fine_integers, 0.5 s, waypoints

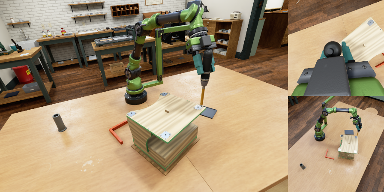R 526 152 1128, 53 -6 -85, -13 -99 -1, 36. Camera 957 -238 1350, -83 26 -50, 35 93 -9
52586,15155,112826,29876,-1985,8591,3612

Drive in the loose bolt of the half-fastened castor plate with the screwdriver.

52642,15286,112248,29890,-1962,8652,2615
